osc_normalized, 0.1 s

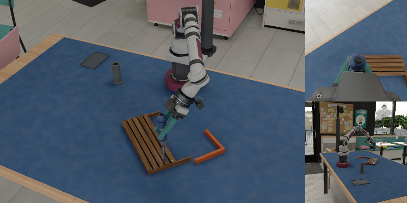R 544 157 186, 42 -42 -81, -71 -71 0, 30. Camera 1446 665 1130, -68 -40 -61, -46 88 -6

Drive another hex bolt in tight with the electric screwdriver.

[0.000, 0.000, 0.000, 0.000, 0.000, -0.021, 0.99]
